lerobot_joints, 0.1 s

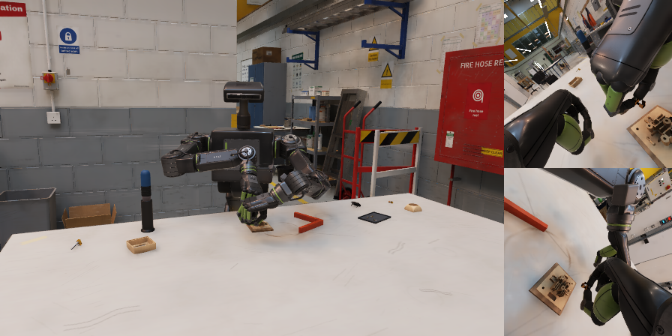R joints 83 6 -82 98 41 -90 57, 497 79 59, 17 -19 -97, 89 44 8, 0, tips 18 37 106, 19 57 107, 7 44 66, -10 41 60, -21 40 54. L joints 66 21 -42 57 96 -81 -53, 591 78 46, -7 -30 -95, -19 94 -28, 0, tips 18 -43 106, 19 -52 107, 6 -45 62, -10 -43 56, -22 -42 51. Torso joints 241. Base. Camera 1746 192 468, -98 -9 -19, -9 100 1
{"right_j1.pos": 83.3, "right_j2.pos": 6.4, "right_j3.pos": -81.7, "right_j4.pos": 98.5, "right_j5.pos": 41.1, "right_j6.pos": -90.2, "right_j7.pos": 57.3, "right_grip.pos": 0, "right_thumb_x.pos": 17.7, "right_thumb_y.pos": 37.4, "right_thumb_z.pos": 105.9, "right_index_x.pos": 18.5, "right_index_y.pos": 57.0, "right_index_z.pos": 107.2, "right_middle_x.pos": 6.9, "right_middle_y.pos": 44.1, "right_middle_z.pos": 66.4, "right_ring_x.pos": -10.2, "right_ring_y.pos": 41.4, "right_ring_z.pos": 59.6, "right_little_x.pos": -21.1, "right_little_y.pos": 40.5, "right_little_z.pos": 53.9, "left_j1.pos": 66.2, "left_j2.pos": 21.0, "left_j3.pos": -41.6, "left_j4.pos": 57.4, "left_j5.pos": 96.5, "left_j6.pos": -81.3, "left_j7.pos": -53.2, "left_grip.pos": 0, "left_thumb_x.pos": 17.6, "left_thumb_y.pos": -42.7, "left_thumb_z.pos": 106.0, "left_index_x.pos": 19.3, "left_index_y.pos": -51.8, "left_index_z.pos": 107.1, "left_middle_x.pos": 6.3, "left_middle_y.pos": -44.8, "left_middle_z.pos": 62.5, "left_ring_x.pos": -10.2, "left_ring_y.pos": -43.1, "left_ring_z.pos": 55.9, "left_little_x.pos": -21.7, "left_little_y.pos": -41.8, "left_little_z.pos": 50.9, "t1.pos": 241.1, "forward.pos": 0.0, "left.pos": 0.0, "turn_left.pos": 0.0}

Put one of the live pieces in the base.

{"right_j1.pos": 83.3, "right_j2.pos": 6.3, "right_j3.pos": -81.7, "right_j4.pos": 98.3, "right_j5.pos": 41.1, "right_j6.pos": -90.1, "right_j7.pos": 57.2, "right_grip.pos": 0, "right_thumb_x.pos": 17.9, "right_thumb_y.pos": 38.5, "right_thumb_z.pos": 105.0, "right_index_x.pos": 18.5, "right_index_y.pos": 55.3, "right_index_z.pos": 106.4, "right_middle_x.pos": 6.8, "right_middle_y.pos": 44.1, "right_middle_z.pos": 66.3, "right_ring_x.pos": -10.3, "right_ring_y.pos": 41.5, "right_ring_z.pos": 59.5, "right_little_x.pos": -21.2, "right_little_y.pos": 40.5, "right_little_z.pos": 54.2, "left_j1.pos": 66.2, "left_j2.pos": 20.9, "left_j3.pos": -41.5, "left_j4.pos": 57.1, "left_j5.pos": 96.5, "left_j6.pos": -81.3, "left_j7.pos": -53.5, "left_grip.pos": 0, "left_thumb_x.pos": 21.6, "left_thumb_y.pos": -65.2, "left_thumb_z.pos": 87.9, "left_index_x.pos": 24.2, "left_index_y.pos": -30.9, "left_index_z.pos": 90.0, "left_middle_x.pos": 6.3, "left_middle_y.pos": -44.8, "left_middle_z.pos": 62.4, "left_ring_x.pos": -10.3, "left_ring_y.pos": -43.4, "left_ring_z.pos": 55.7, "left_little_x.pos": -21.2, "left_little_y.pos": -41.0, "left_little_z.pos": 51.2, "t1.pos": 241.1, "forward.pos": -0.5, "left.pos": 0.1, "turn_left.pos": 0.1}
